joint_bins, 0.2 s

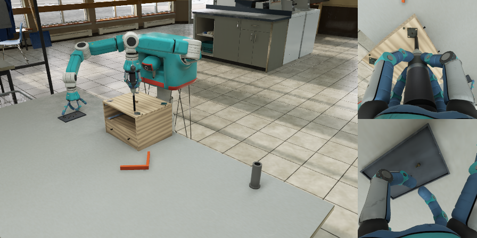R joints 73 52 -85 80 -92 69 120, 523 -286 804, 0 0 -100, -22 98 0, 9, tips 0 -11 111, 96 0 108, 0 11 111, -96 0 108. L joints 98 63 -74 80 -76 99 46, 527 297 1102, 3 -1 -100, 99 11 2, 22, tips 0 16 122, 17 0 122, 0 -20 122, -19 0 122. Torso joints 428. Base. Camera 1450 1383 1588, -68 -59 -43, -65 76 0

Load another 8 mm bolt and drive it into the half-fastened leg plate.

128 128 128 128 128 128 128 17 128 128 128 128 128 128 128 128 128 128 128 128 127 129 128 129 128 127 128 15 128 128 128 128 128 128 128 128 128 128 128 128 128 128 128 128
